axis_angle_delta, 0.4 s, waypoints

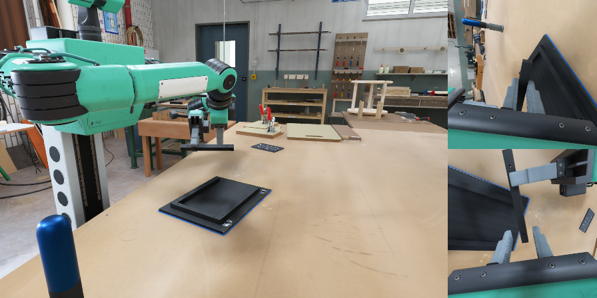R 542 35 202, -21 45 -87, -37 79 50, 35. L 450 28 159, 37 -78 -50, -21 45 -87, 14. Base. Camera 913 -687 391, -43 86 -28, 90 44 0

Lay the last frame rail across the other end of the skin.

right position: -3.4 0.1 -3.1; rotation: 0.36 0.93 0.06 0.3; gripper: 3.2
left position: 0.0 0.0 0.0; gripper: 0.0
base: 0.0 0.0 0.0
